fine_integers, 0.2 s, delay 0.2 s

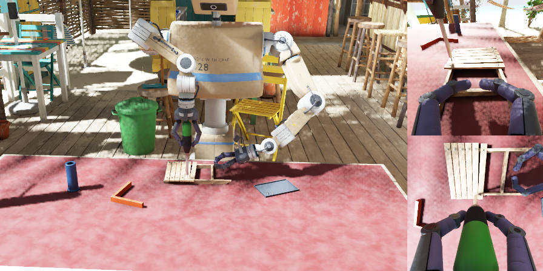R 395 -97 174, 3 0 -100, 0 100 0, 28, tips 0 -22 145, 0 23 146. L 321 7 54, 5 -94 -34, -100 -5 0, 12, tips 0 15 130, 0 -14 131. Base. Camera 1936 49 828, -93 -5 -37, -5 100 0
39545,-9694,17430,13,31158,2,2801,0,-2197,14507,0,2264,14606,32127,653,5352,15027,-14337,10530,1205,0,1469,12999,0,-1395,13051,0,0,0

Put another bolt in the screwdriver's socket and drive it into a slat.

39481,-9715,17242,13,31154,2,1310,0,410,13351,0,-1627,12513,32123,643,5357,15027,-14338,10530,1194,0,1463,13000,0,-1407,13044,-2,23,1
